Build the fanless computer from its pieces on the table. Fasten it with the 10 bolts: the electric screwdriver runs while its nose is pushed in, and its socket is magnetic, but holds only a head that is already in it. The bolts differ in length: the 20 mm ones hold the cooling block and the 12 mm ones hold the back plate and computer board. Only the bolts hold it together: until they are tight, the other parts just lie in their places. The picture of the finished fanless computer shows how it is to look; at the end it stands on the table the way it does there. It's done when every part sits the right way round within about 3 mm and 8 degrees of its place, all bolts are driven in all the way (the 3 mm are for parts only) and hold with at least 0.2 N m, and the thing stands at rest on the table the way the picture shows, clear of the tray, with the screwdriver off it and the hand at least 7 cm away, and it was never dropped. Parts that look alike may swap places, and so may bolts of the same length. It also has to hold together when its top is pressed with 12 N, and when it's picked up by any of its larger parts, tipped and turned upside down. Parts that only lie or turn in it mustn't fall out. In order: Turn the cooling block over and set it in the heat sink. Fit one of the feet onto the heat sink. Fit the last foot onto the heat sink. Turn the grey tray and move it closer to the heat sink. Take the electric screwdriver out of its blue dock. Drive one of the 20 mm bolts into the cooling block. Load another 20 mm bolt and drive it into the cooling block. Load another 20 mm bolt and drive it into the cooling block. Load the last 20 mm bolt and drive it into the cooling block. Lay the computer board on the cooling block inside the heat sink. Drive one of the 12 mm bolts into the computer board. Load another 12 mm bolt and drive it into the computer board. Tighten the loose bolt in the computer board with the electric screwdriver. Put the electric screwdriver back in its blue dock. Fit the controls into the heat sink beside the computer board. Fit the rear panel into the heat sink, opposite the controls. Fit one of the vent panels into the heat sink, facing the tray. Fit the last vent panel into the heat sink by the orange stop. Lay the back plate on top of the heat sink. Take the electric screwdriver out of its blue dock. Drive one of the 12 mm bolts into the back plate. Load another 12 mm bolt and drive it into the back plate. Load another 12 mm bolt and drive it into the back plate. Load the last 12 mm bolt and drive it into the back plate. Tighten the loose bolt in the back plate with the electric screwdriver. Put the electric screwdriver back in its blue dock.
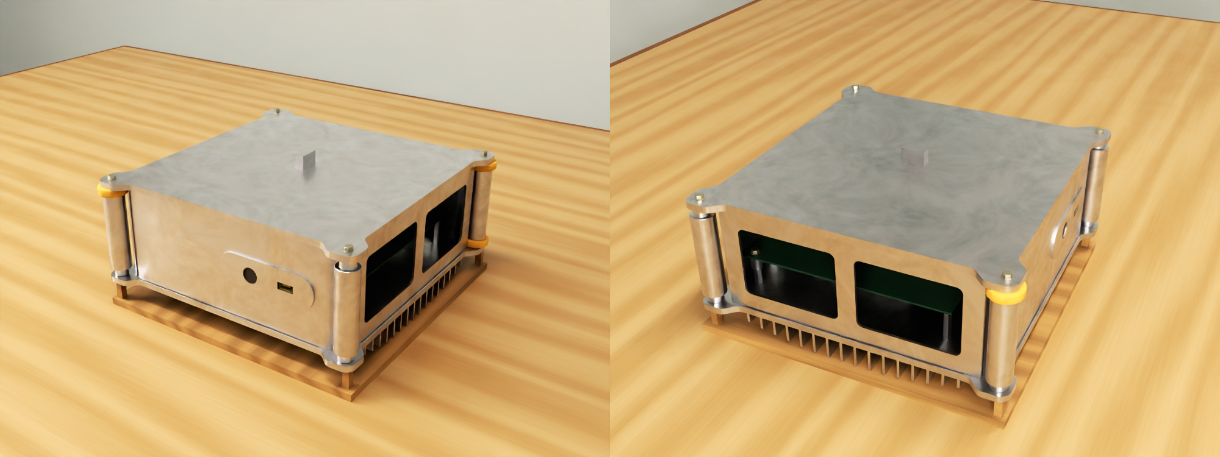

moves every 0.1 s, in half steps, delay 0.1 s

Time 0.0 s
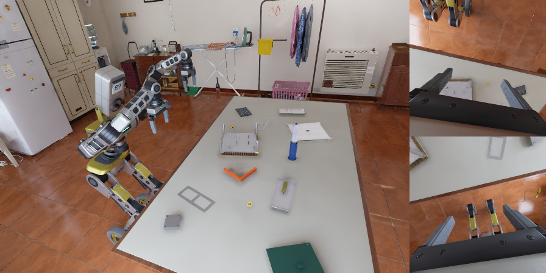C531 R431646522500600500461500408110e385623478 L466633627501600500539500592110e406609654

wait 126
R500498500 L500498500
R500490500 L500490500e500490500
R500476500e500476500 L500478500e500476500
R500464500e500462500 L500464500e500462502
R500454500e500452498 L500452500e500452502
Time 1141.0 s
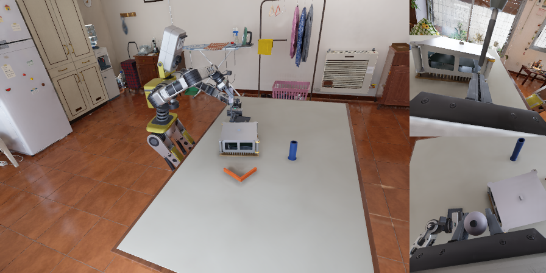C531 R536651621556582488480499402035e477596562 L532697624471510405404500529002e497677726

R503508514
R501510506
R498510502
R498508500
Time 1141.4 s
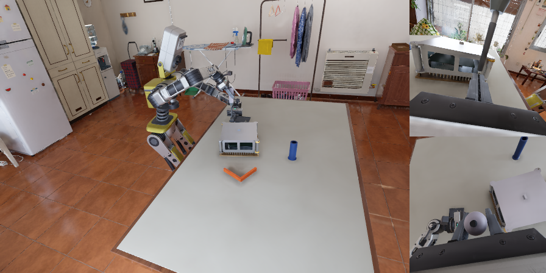C531 R536653624556582488480499402035e479597565 L532697624471510405404500529002e497677726

R500510500
R500510500
R498512498
R498512498
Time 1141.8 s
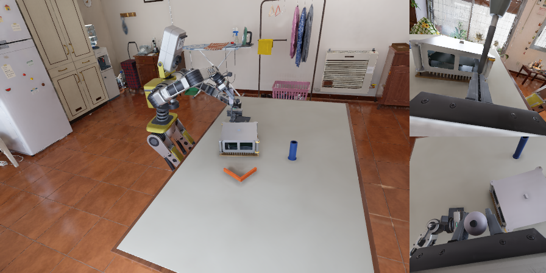C531 R536655624556582488480499402035e479597565 L532698624471511405404499529002e497677726

R498514498
hold
R498510500
R498506500
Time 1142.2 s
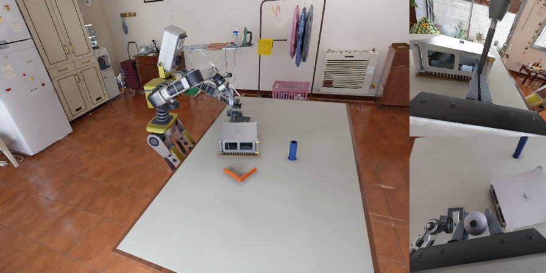C531 R536656624557581488480499402035e479598564 L532698624471511405404500529002e497677726

R500502500
R500500500
R500500500
R498500502
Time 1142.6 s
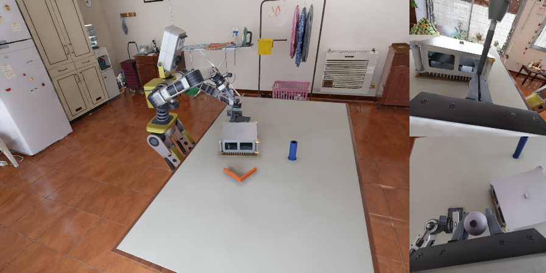C531 R536656624557581488480499402035e479598564 L532698624471510405404500529002e497677726

hold
hold
hold
hold
R500502500
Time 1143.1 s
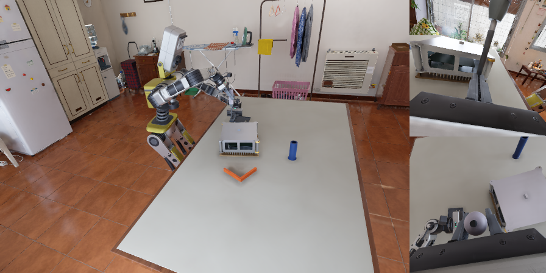C531 R536655624557581487480499402035e479597565 L532697624471510405404500529002e497677726

hold
hold
R500502500502500500500
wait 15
L500498498498500500515
L500498498498500500509
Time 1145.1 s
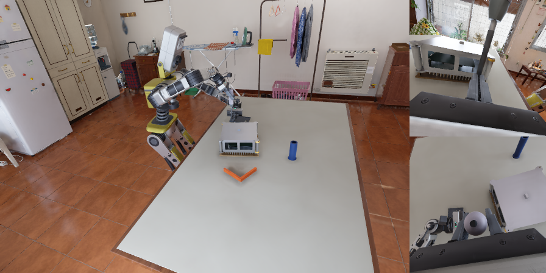C531 R536655624557581488480499402035e479598564 L532698624471510405404500529002e497677726

hold
hold
hold
R498494500
R498492500 L500502504
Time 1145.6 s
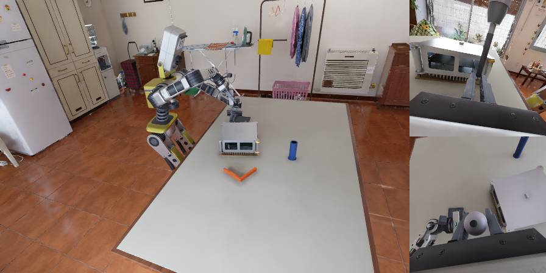C531 R536656624557581488480500402035e479598564 L532697624471509405404500529011e497677725

R498492500 L501504506
R500490500 L503504512
R500488500 L506502520
R496478496 L511500533504500496500
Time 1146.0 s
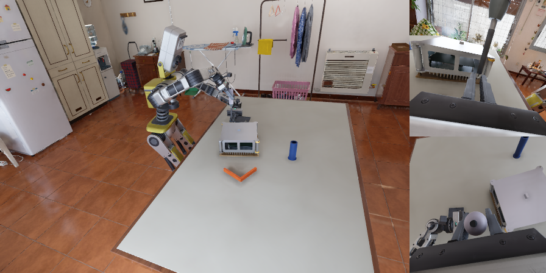C531 R536655624557582488480500402035e479597564 L532698625471509405404500529011e497677726

R491458491 L519500550507502491500
R486436481500502500500 L527502552516504476503
R479424470500504500500 L536512543532508455500
R468430457500506500500 L539516531543514442497
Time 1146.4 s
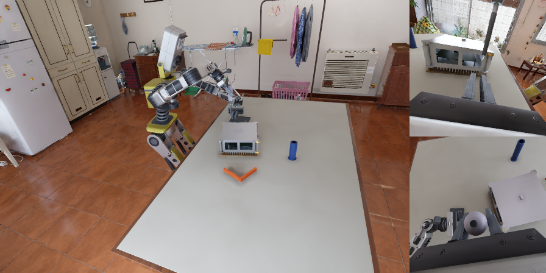C531 R534647622556582488479500402035e476594562 L536698634471518406405506530012e497673731

R455446446500508500500 L541516526545520440500
R452476442500508500500 L541516526547524443500
R457510444500508500500e463496451 L543516528547528445500
R466528455 L545516530548534449506
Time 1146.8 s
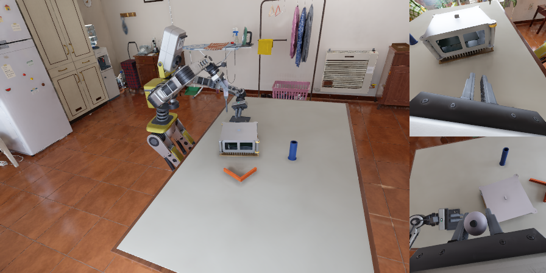C531 R526635611556582485474500403035e468589552 L544702641476558422419532549014e504662731

R475524474500504500500 L545516532550538453497
R487514487 L543514532552540455497
L543512532552542459497
L541508532551544467500
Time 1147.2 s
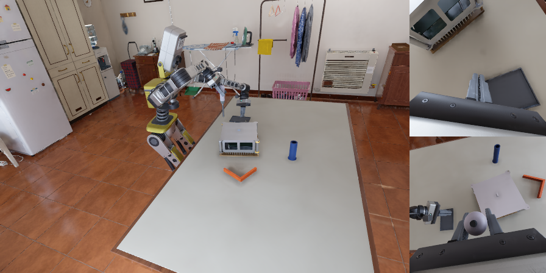C531 R520640604556581484471500404035e464590546 L554705647485588455450533580002e512654724

L539506531550542473500
L533504527542534480506
L522502518531524487500
L511500511518514494490
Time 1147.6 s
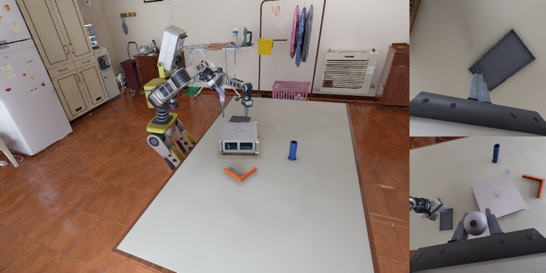C531 R520640604556582484471500404035e464590546 L562707654497600492482507598000e518648714

L504500504508506497500
hold
hold
hold
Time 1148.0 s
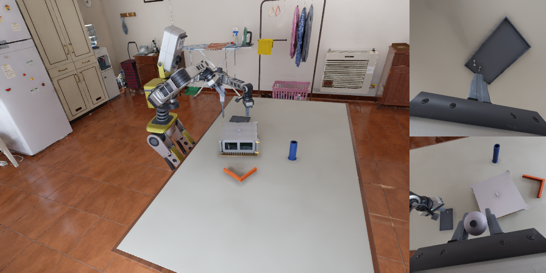C531 R520640604556582484471500404035e464590546 L564707655500600501488499599000e519646711

hold
hold
hold
hold
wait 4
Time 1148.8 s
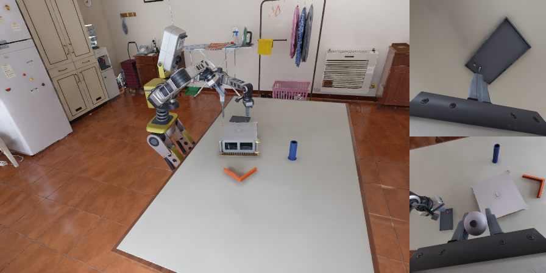C531 R520640604556582484471500404035e464590546 L564707655500600500488500599000e519646711

hold
hold
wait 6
R498502500
R496506500
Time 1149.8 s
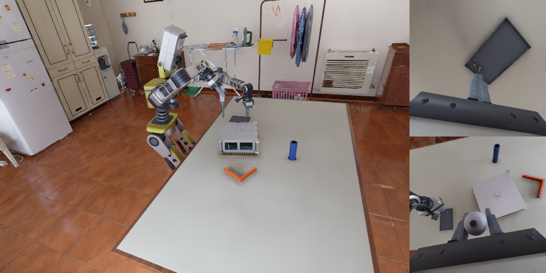C531 R520640604556581484471500404035e464590546 L564707655500600500488500599000e519646711

R496510500
R496510498
R498508498
R498508500
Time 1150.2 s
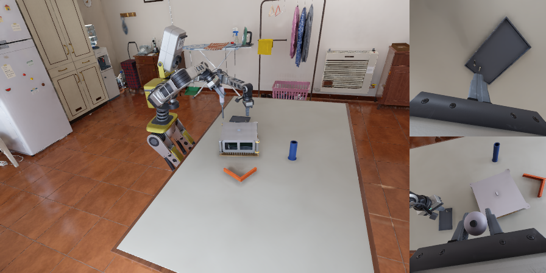C531 R520643604556581484471500404035e464591546 L564707655500600500488500599000e519646711

R498508500
R500508500
R500508500
R498510500
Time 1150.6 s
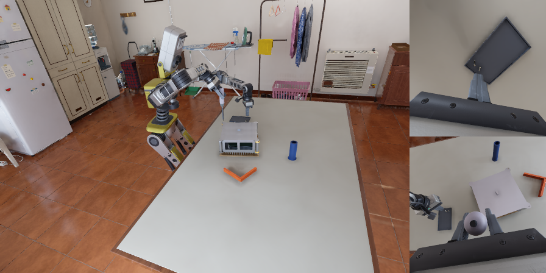C531 R520645604556581484471500404035e464592546 L564707655500600500488500599000e519646711

R498510500
R498508500
R500506500
R500504500
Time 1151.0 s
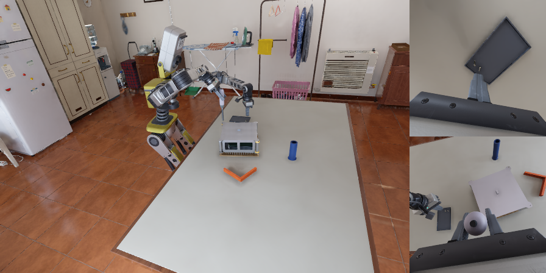C531 R520647604556582484471500404035e465592546 L564707655500600500488500599000e519646711

R500502500
hold
R498502500
hold
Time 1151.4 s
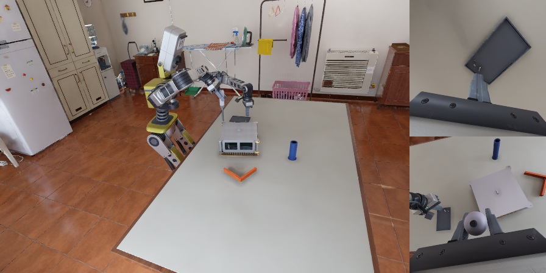C531 R520648604556581484471500404035e465593546 L564707655500600500488500599000e519646711

R500502500
hold
R500500500
R498502500
